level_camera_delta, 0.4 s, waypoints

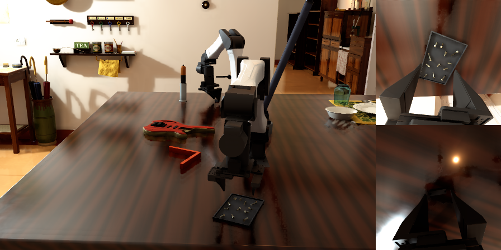R 174 479 2188, 8 100 5, 48 0 -88, 54. L 137 444 906, 0 100 1, 95 0 -30, 75. Camera 1262, 0 28 96, 100 -1 0

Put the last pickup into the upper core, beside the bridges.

R502500501501501497500 L500500500500500500500
